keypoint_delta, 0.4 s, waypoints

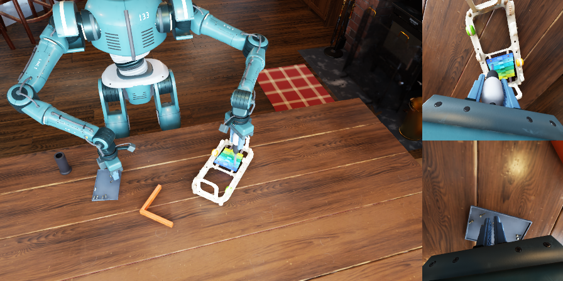R -350 1043 801, 0 100 0, 55 0 -83, 7. L 117 905 857, 0 100 0, -55 0 83, 34. Base. Camera 1074, 2 72 69, 100 -2 0

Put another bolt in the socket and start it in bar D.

R500500500497500504502500496 L500503501519500471481500528 B500500500
